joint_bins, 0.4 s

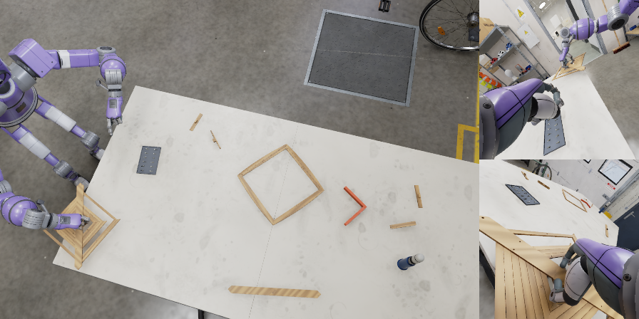R joints 81 33 -21 74 60 -82 -32, 637 -261 63, -2 -2 -100, 74 68 -3, 15, tips 17 26 107, 17 67 108, 7 45 63, -10 44 55. L joints 67 54 -16 114 88 -75 -21, 500 190 164, 11 -17 -98, -52 83 -21, 0, tips 32 -78 95, 29 -110 122, 6 -40 64, -10 -38 59. Torso joints 328. Base. Camera 1500 -161 1689, -25 31 -92, 82 57 -3

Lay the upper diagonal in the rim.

128 128 128 127 128 128 127 0 128 128 128 128 128 128 128 128 128 128 128 128 129 128 127 128 127 128 129 0 128 128 128 128 128 128 128 128 128 128 128 128 128 128 161 130
